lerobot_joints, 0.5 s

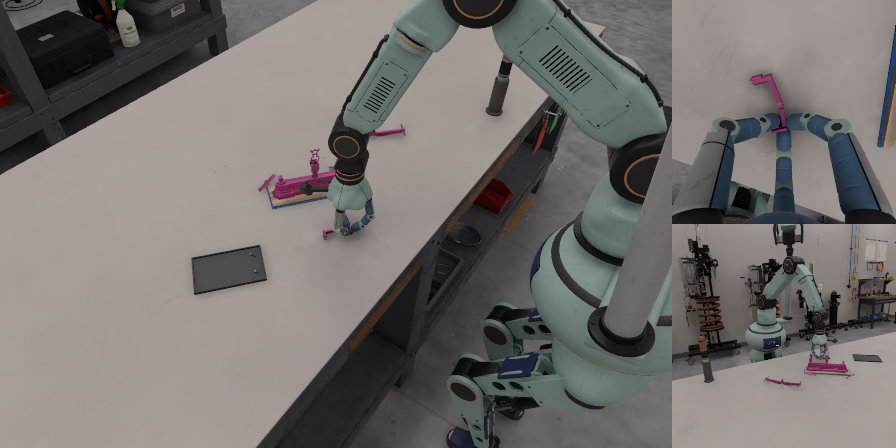R joints -18 40 106 -6 26 107, 432 156 12, 0 0 -100, 12 -99 0, 9, tips 0 -14 144, 10 6 143, -10 6 143. Torso joints 253. Base. Camera -13 787 836, 42 -55 -73, -80 -60 -1
{"j1.pos": -18.4, "j2.pos": 39.6, "j3.pos": 106.1, "j4.pos": -6.3, "j5.pos": 25.7, "j6.pos": 107.0, "grip.pos": 7, "thumb_x.pos": 0.0, "thumb_y.pos": -14.3, "thumb_z.pos": 143.7, "index_x.pos": 10.3, "index_y.pos": 5.9, "index_z.pos": 142.6, "middle_x.pos": -10.3, "middle_y.pos": 5.9, "middle_z.pos": 142.6, "t1.pos": 253.0, "forward.pos": 0.0, "left.pos": 0.0, "turn_left.pos": 0.0}

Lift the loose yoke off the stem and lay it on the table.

{"j1.pos": -18.3, "j2.pos": 39.7, "j3.pos": 106.0, "j4.pos": -6.2, "j5.pos": 25.7, "j6.pos": 106.8, "grip.pos": 0, "thumb_x.pos": 0.0, "thumb_y.pos": -3.7, "thumb_z.pos": 140.6, "index_x.pos": 0.0, "index_y.pos": 0.2, "index_z.pos": 138.0, "middle_x.pos": 0.4, "middle_y.pos": -1.3, "middle_z.pos": 137.7, "t1.pos": 253.0, "forward.pos": 0.0, "left.pos": 0.0, "turn_left.pos": 0.0}
